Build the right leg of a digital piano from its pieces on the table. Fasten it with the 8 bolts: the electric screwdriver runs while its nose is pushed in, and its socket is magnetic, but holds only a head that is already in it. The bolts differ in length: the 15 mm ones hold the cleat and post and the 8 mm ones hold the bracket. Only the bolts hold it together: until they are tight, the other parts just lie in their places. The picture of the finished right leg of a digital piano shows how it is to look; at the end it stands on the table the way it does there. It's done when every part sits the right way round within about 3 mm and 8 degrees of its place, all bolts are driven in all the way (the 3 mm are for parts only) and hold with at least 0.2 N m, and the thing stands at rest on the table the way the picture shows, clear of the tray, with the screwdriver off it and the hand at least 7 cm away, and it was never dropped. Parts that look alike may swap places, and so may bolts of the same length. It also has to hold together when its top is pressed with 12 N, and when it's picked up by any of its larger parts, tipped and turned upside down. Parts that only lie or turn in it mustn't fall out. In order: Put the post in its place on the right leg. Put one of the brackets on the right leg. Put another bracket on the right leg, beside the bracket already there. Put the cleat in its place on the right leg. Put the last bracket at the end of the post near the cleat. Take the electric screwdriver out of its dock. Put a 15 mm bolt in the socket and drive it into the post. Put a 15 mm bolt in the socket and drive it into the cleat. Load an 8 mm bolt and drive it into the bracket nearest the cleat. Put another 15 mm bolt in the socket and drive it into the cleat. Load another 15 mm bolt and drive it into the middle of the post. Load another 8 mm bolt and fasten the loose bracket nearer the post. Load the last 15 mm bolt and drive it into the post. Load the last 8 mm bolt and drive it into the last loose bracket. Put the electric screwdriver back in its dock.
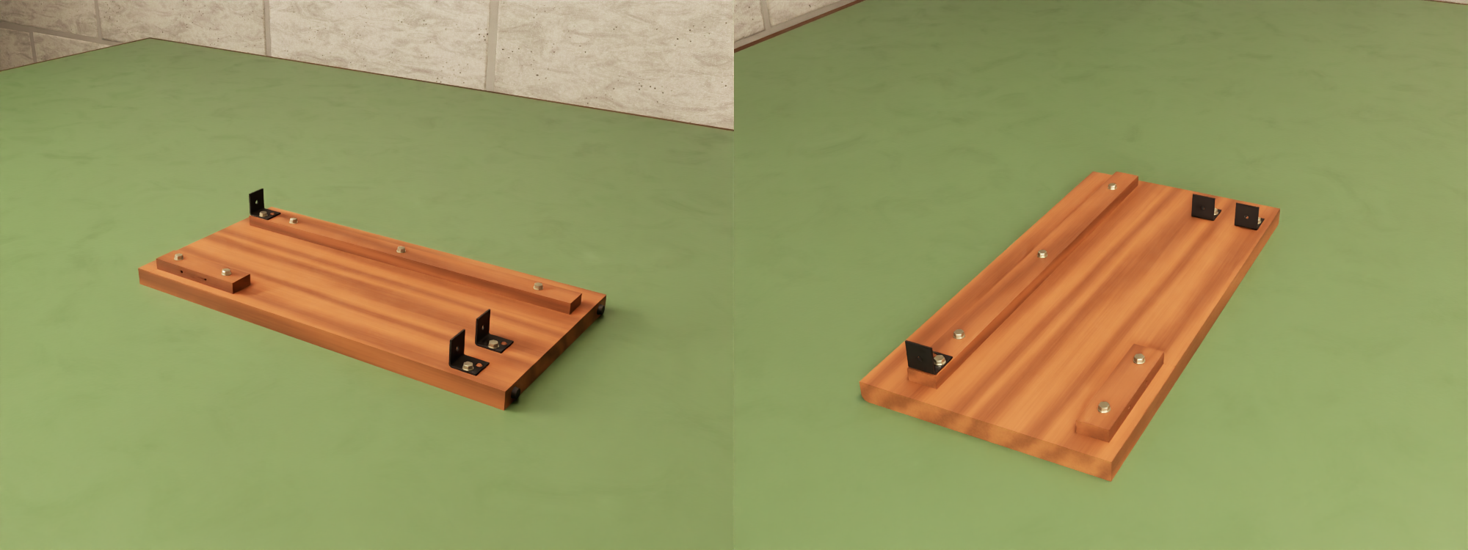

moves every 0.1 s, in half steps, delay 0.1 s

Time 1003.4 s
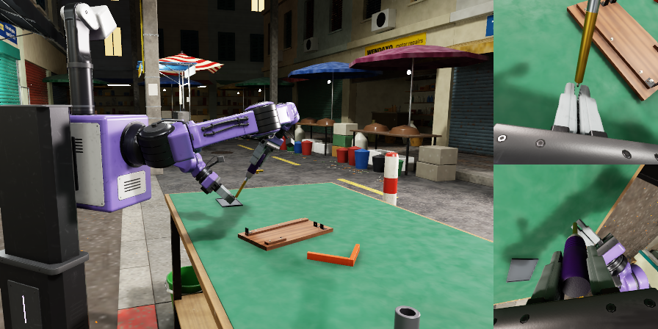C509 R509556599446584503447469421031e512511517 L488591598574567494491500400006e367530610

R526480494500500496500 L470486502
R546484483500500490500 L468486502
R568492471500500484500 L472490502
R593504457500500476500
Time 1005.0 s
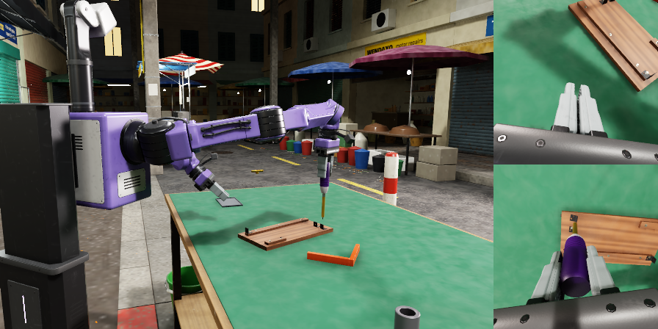C509 R570565571495600503439499421031e515515508 L483589598574567494491500400006e362526612

hold
hold
hold
hold
hold
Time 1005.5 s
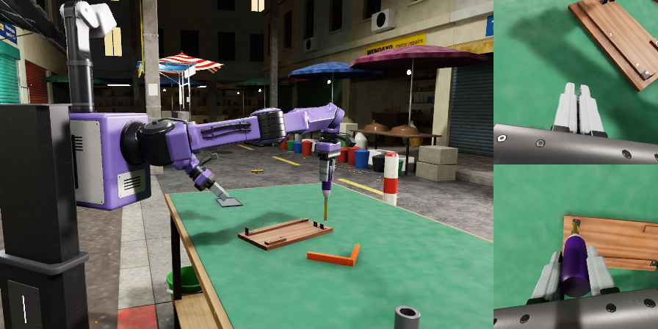C509 R570566571496600503439500421031e516516507 L482588598574567494491500400006e362527612

hold
hold
hold
hold
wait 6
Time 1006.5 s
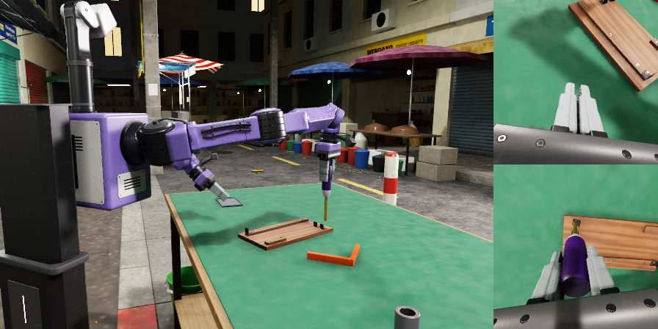C509 R570566571496600503439500421031e516516507 L482589598574567494491500400006e362527612

hold
hold
hold
hold
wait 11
